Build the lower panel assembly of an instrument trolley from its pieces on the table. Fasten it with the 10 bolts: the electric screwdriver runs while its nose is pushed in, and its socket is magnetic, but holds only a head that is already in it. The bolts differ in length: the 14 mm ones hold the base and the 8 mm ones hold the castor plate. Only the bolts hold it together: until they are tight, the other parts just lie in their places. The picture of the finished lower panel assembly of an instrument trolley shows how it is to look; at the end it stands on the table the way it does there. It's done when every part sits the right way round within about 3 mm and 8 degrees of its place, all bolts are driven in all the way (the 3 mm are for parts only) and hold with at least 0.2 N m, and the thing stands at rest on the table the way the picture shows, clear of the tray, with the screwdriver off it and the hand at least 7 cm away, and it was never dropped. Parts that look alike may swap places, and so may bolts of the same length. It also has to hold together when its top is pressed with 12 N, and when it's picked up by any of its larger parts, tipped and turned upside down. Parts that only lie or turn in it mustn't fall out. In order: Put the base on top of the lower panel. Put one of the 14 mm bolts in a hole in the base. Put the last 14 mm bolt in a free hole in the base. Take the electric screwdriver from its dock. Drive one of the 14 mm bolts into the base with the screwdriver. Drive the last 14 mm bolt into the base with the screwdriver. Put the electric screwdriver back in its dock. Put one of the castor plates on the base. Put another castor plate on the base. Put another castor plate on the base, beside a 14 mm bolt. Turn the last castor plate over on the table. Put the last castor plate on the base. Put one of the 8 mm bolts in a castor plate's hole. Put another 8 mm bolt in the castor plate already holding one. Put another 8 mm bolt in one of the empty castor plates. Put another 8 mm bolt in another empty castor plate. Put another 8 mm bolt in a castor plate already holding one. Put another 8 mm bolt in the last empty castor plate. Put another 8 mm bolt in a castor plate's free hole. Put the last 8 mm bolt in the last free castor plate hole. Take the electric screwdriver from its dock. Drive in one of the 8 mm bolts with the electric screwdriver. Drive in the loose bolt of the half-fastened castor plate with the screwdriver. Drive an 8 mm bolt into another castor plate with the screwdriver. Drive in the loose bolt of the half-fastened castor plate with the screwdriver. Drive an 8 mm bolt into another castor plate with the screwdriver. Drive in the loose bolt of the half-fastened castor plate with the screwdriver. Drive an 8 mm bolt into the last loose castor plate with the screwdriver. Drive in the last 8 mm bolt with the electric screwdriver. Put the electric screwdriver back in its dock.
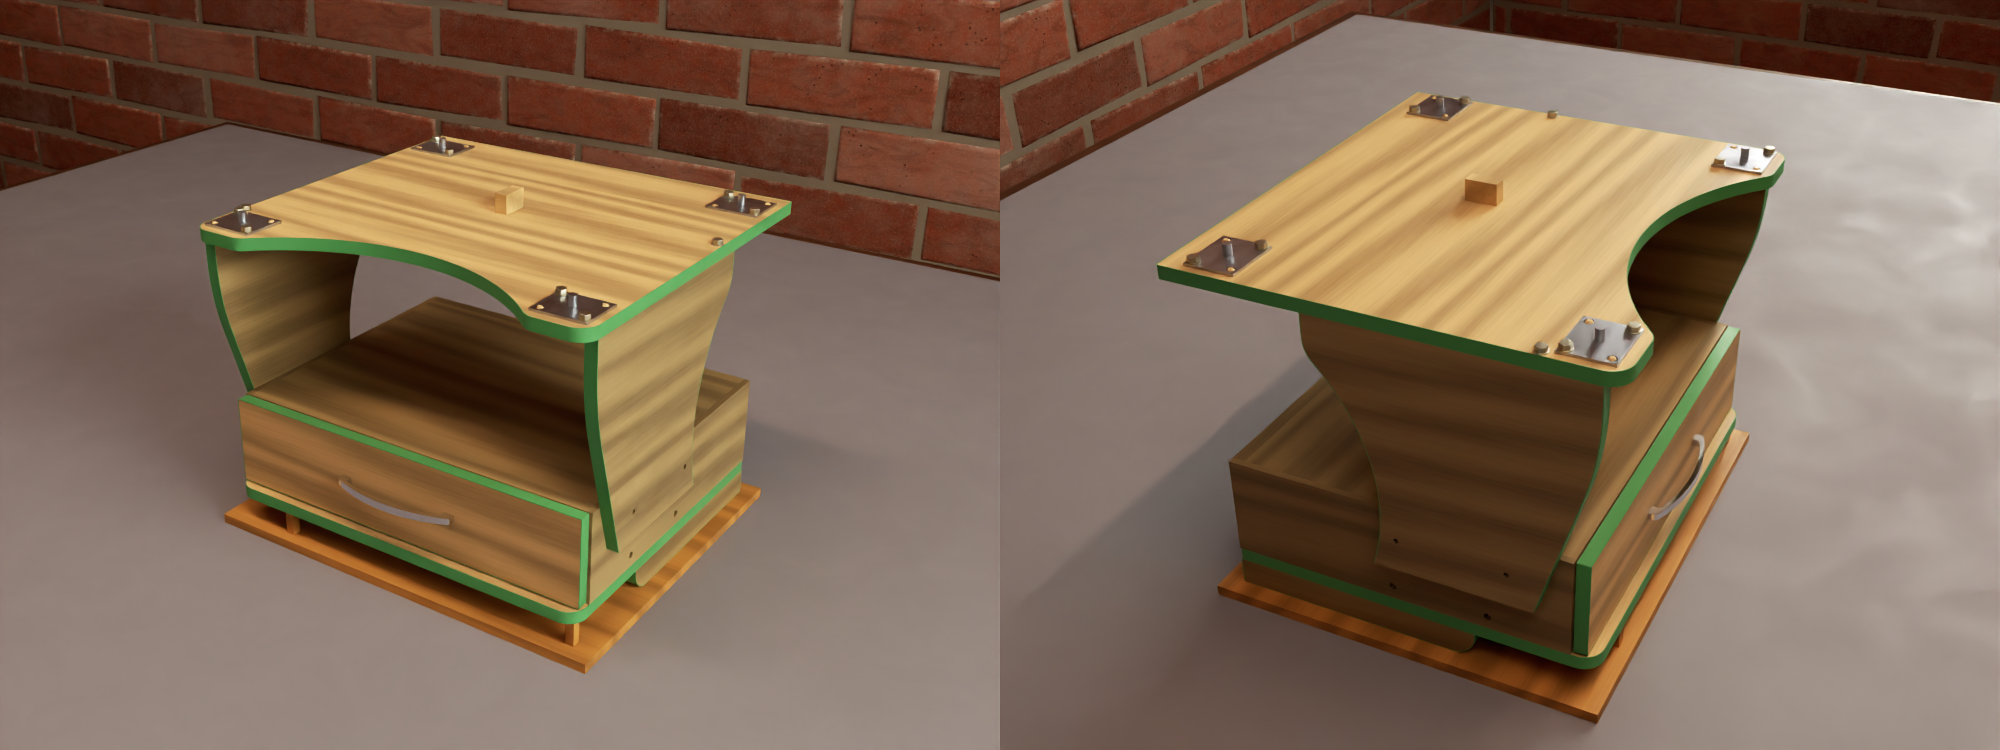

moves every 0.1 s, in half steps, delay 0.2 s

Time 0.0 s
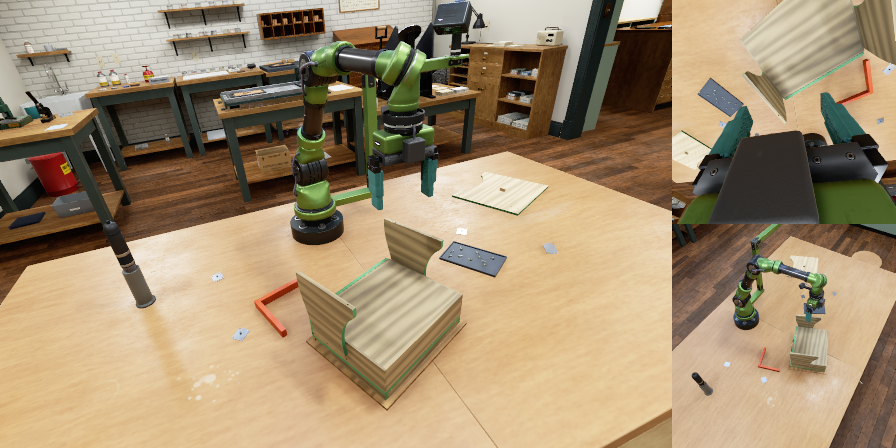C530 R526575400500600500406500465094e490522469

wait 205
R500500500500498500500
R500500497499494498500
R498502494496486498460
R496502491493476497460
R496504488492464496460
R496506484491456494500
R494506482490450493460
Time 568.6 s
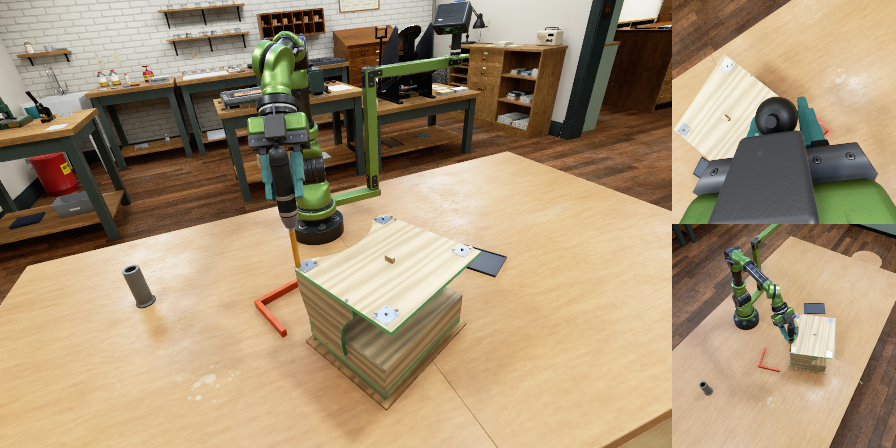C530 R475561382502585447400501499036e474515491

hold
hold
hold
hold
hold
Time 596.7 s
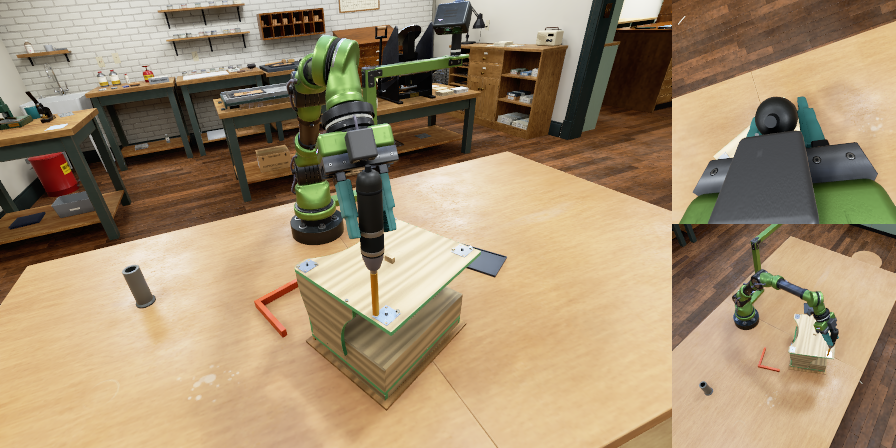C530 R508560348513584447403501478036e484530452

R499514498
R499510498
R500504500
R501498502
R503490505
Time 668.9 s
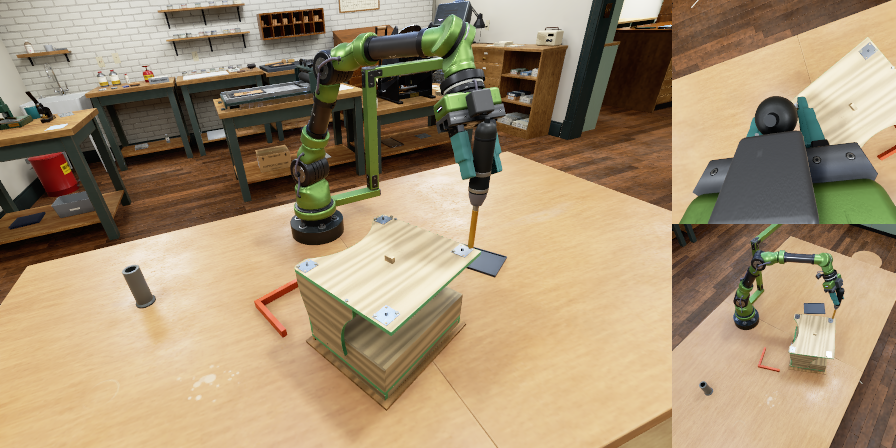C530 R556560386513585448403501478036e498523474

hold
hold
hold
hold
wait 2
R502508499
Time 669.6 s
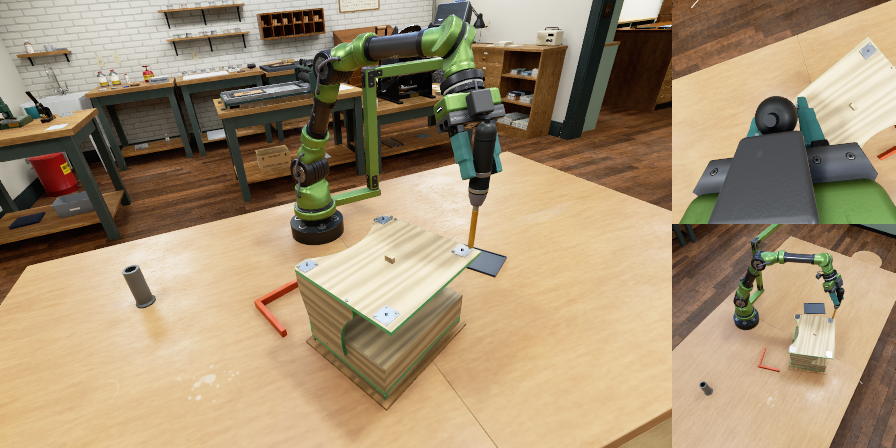C530 R556560386513585448403501478036e498523473

R502510499
hold
hold
R502510499
hold
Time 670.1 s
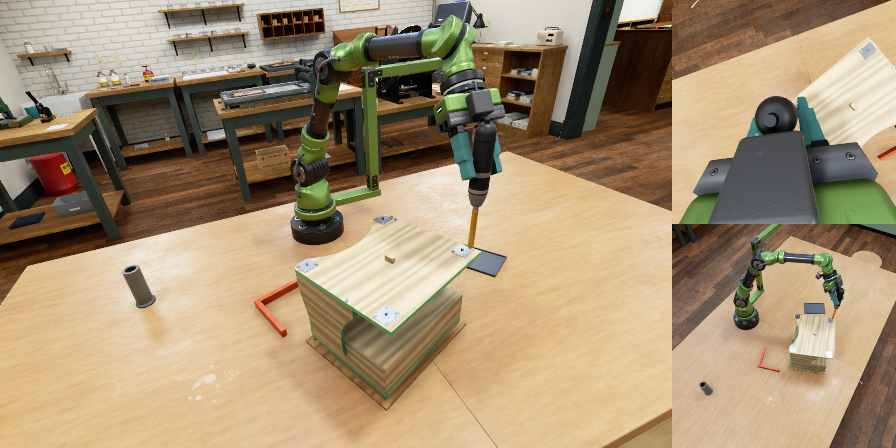C530 R556560386513585448403501478036e498523474

R502510499
hold
R502512499
hold
hold
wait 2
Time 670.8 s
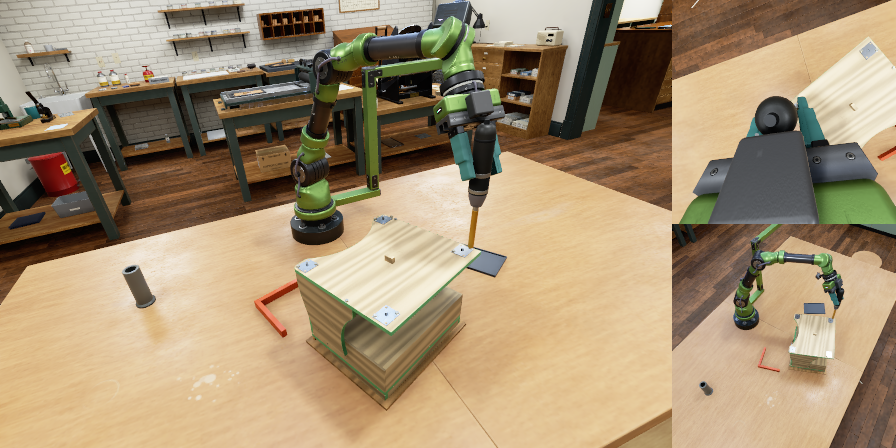C530 R556560386513585448403501477036e498523474

hold
hold
hold
hold
hold
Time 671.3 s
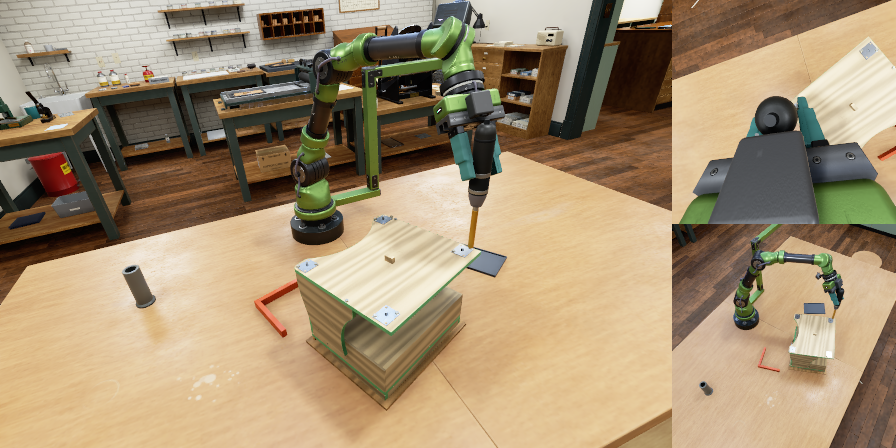C530 R556560386513584448403501477036e498523474

hold
hold
hold
hold
hold
R502512499
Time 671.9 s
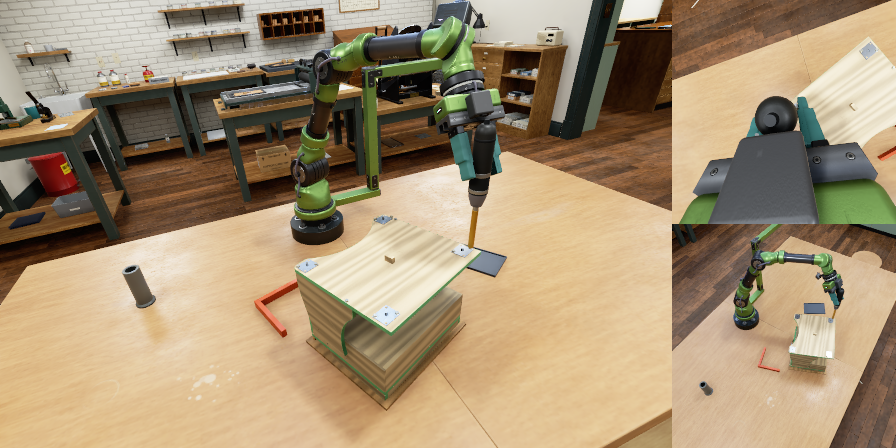C530 R556560386513584448403501477036e498523474

hold
hold
hold
hold
hold
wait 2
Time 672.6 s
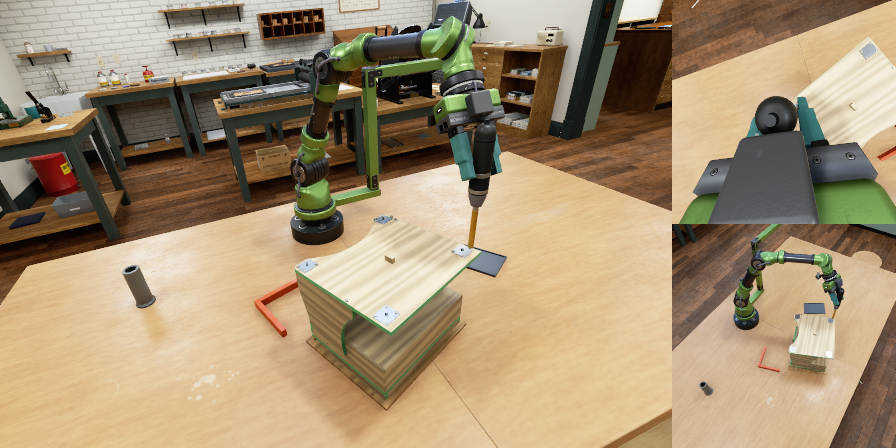C530 R556560386513584448403501477036e498523474

hold
hold
hold
hold
hold
hold
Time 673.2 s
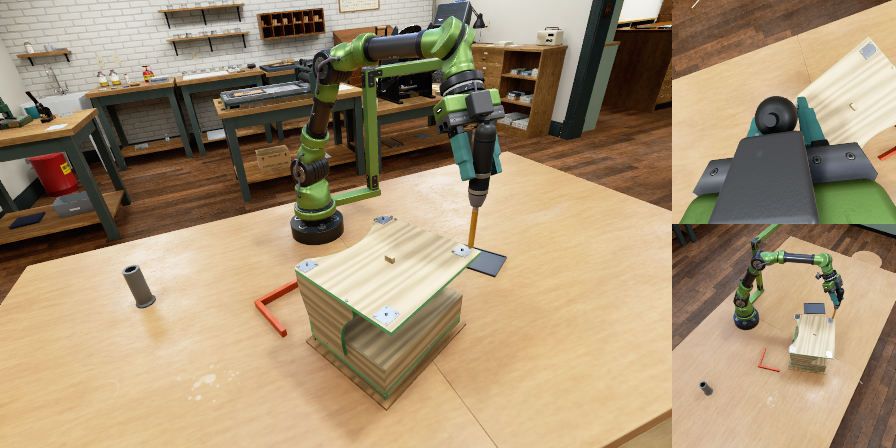C530 R556560386513584448403501477036e498523474

hold
hold
hold
hold
hold
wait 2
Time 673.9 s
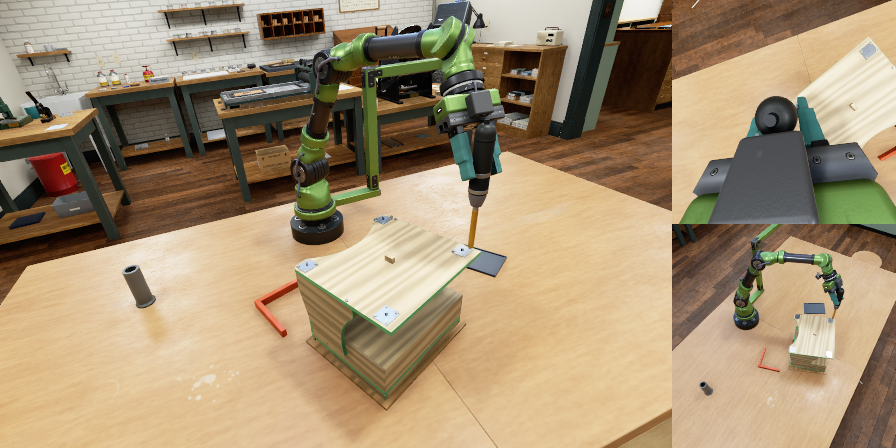C530 R556560386513584448403501477036e498523474

hold
hold
hold
hold
hold
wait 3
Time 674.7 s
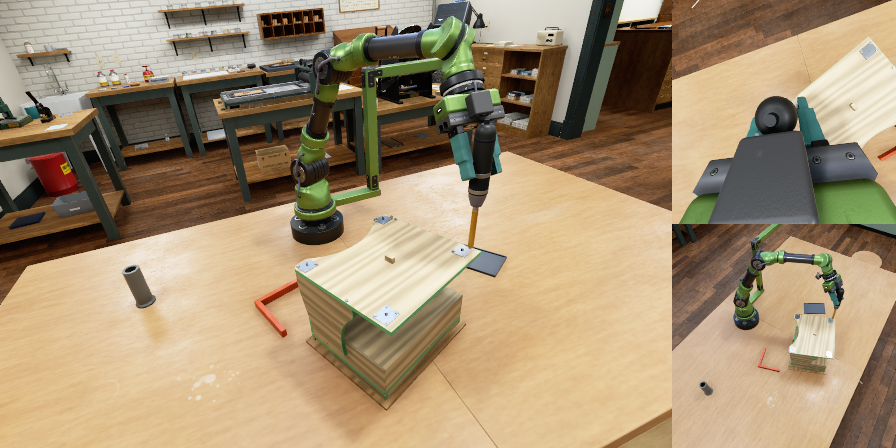C530 R556560386513584448403501477036e498523474

R502508499
R502504499
R500498497
R500492497
R494486499
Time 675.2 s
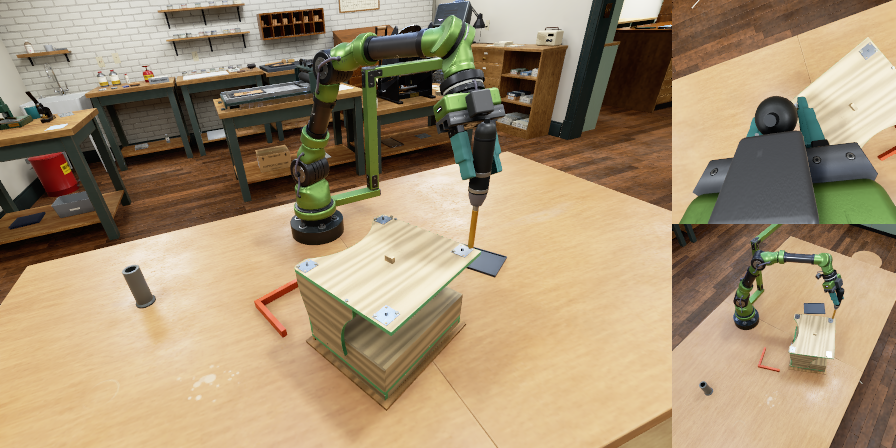C530 R556559386513585448403501477036e498523473

R488478501
R485478503498500501500
R489488505500502503500
R495494506
R501496504500500500500
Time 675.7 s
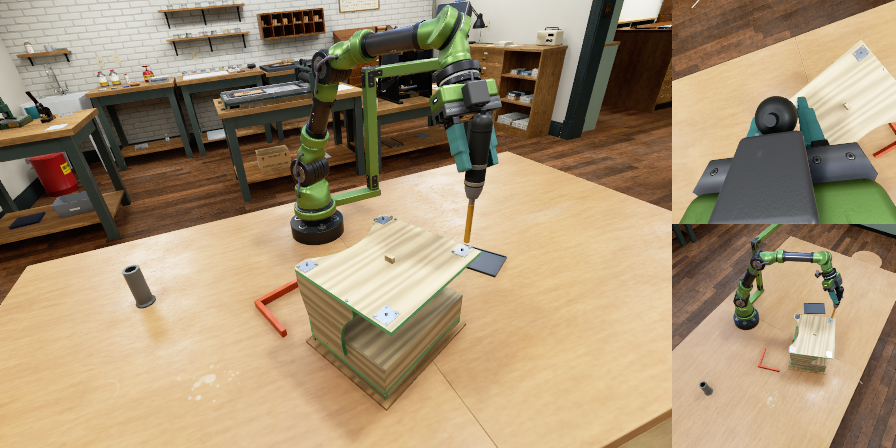C530 R554556386512585448402500478036e497522474

hold
hold
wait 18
R502500499
R503502498
R508504497
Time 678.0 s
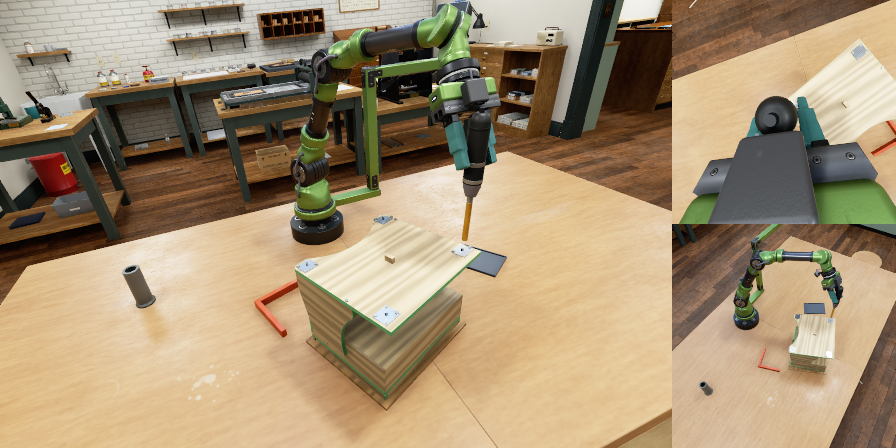C530 R554556387512585448402500478036e497522474

R509504496500500497500
R508506497
R505506497
R503508498
R502508499
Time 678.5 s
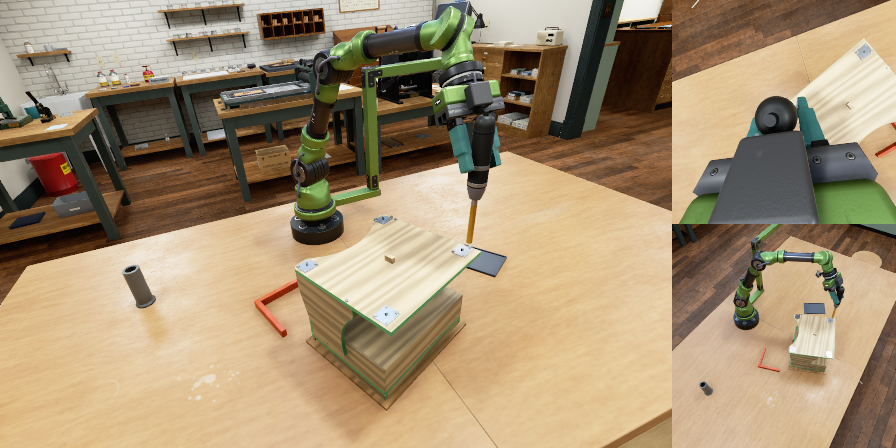C530 R555557386513585449402501478036e498523473

R501506502
R501502502
R501500502
R503500500
hold
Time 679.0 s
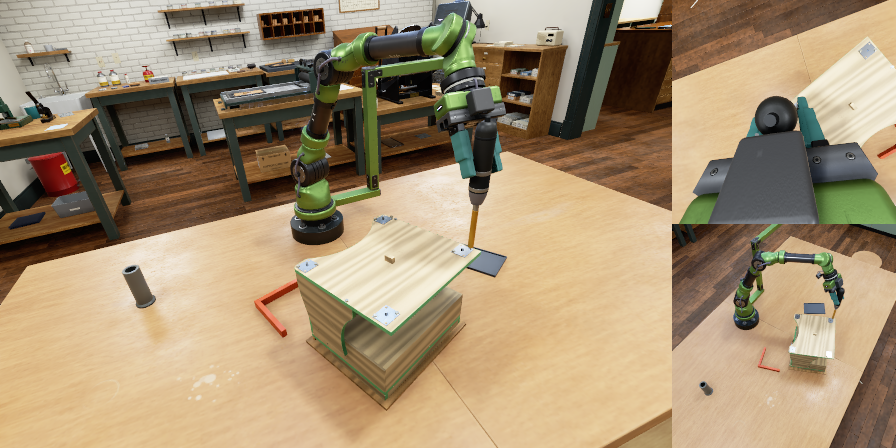C530 R556559386513585449402501478036e498523473

R502502499
hold
hold
R501504502499500498500
R501506502
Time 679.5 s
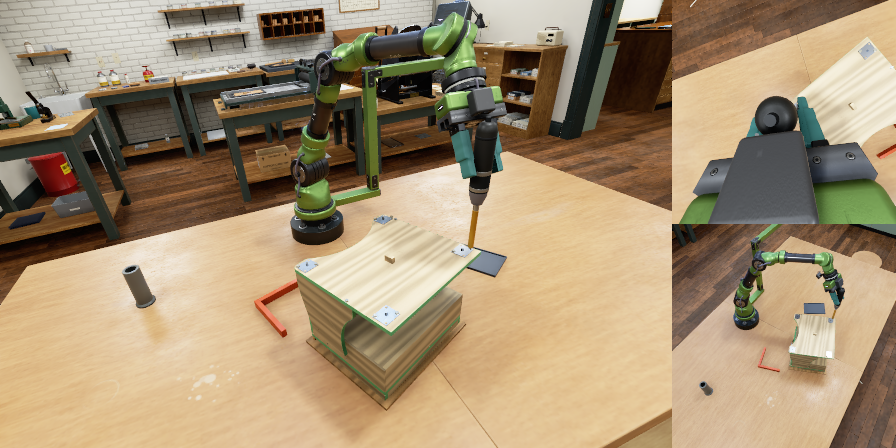C530 R556559386512585449402501478036e499523473

hold
R502508499
R502510499
R502510499
R502510499
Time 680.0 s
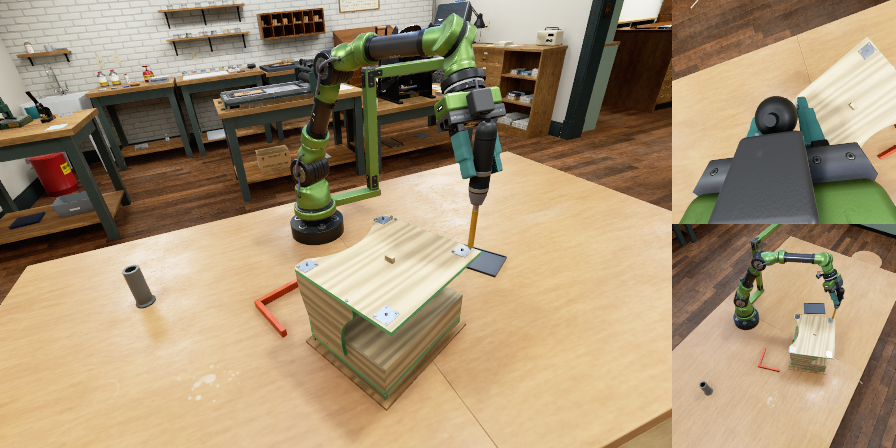C530 R556560386512585448402501478036e498523473

hold
hold
hold
hold
hold
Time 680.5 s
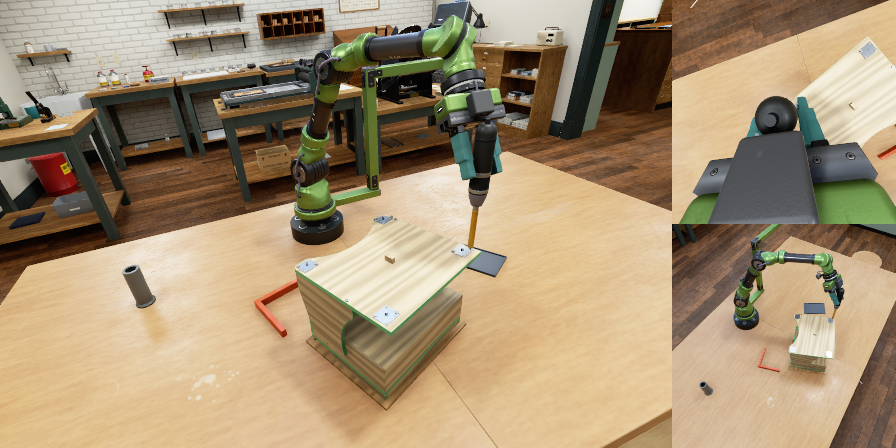C530 R556560386512585448402501478036e498523473

hold
hold
hold
R502510499
hold
R502510499
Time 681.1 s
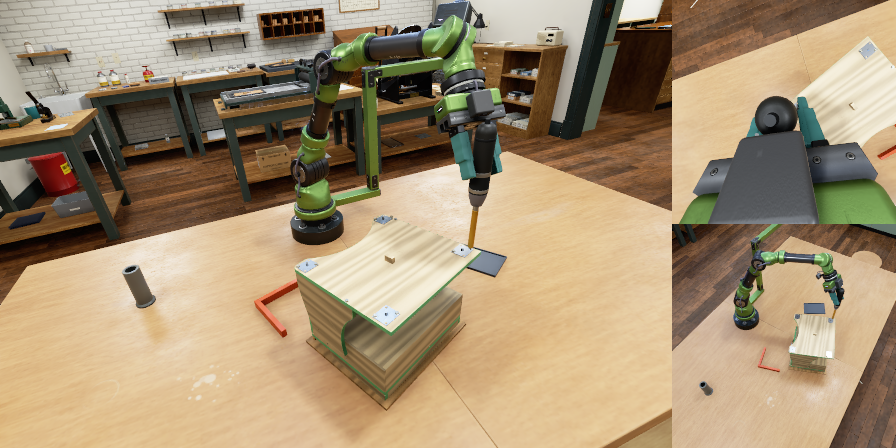C530 R556560386512585448402501478036e498523473

hold
R502512499
hold
hold
hold
R502512499
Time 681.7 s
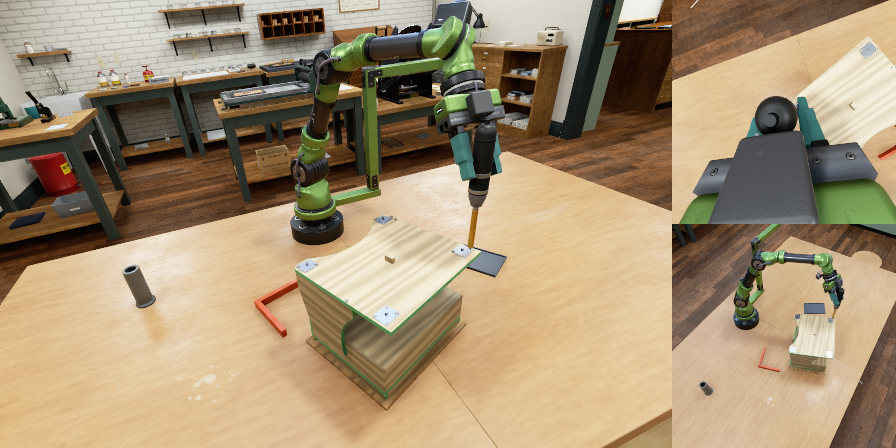C530 R556560386512585448402501478036e498523474

hold
hold
hold
hold
hold
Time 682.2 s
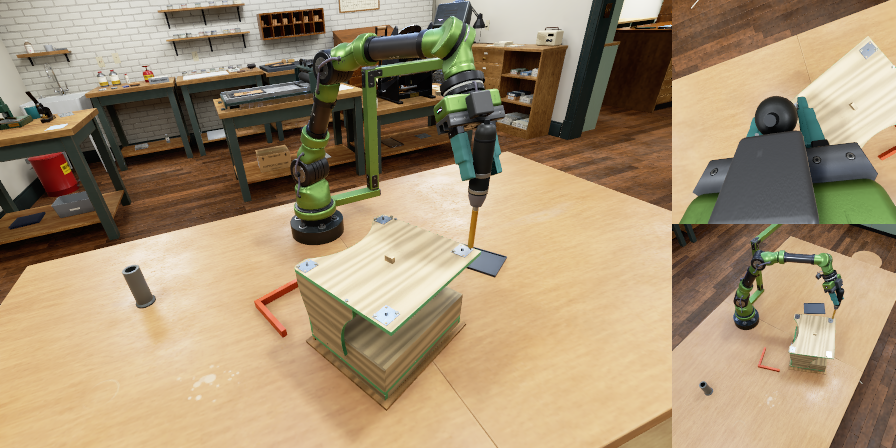C530 R556560386512585448402501478036e498523474

R502514499
hold
R502512499
hold
hold
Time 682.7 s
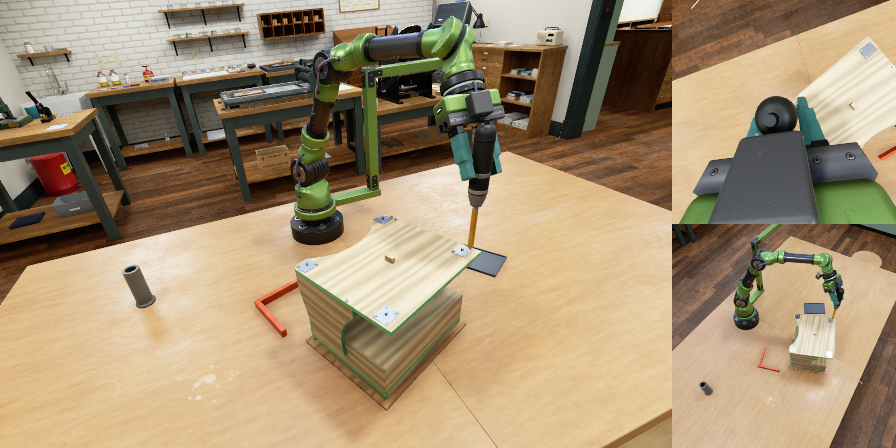C530 R556560386513584448402501478036e498523474

hold
R502514499
hold
hold
R502512499
hold
